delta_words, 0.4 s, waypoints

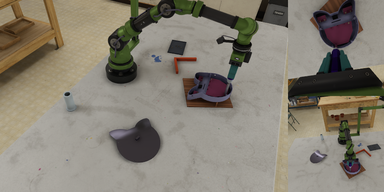R 394 632 786, 2 100 0, 46 0 89, 28. Camera 811, 1 70 71, 100 -1 0

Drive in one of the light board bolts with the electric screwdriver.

R up 1 close 28
